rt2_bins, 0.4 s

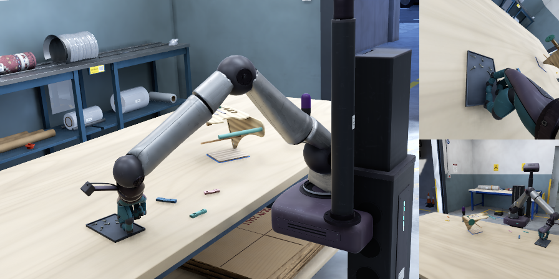R 424 416 2, -1 -1 -100, 78 -63 0, 0, tips 17 39 106, 23 50 108, 6 43 69, -10 41 61, -22 40 55. Base. Camera -560 1277 622, 60 -75 -28, -79 -61 -6

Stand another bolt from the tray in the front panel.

0 128 128 142 128 128 128 255 129 131 127 128 126 126 128 129 127 128 129 127 128 129 127 128 128 128
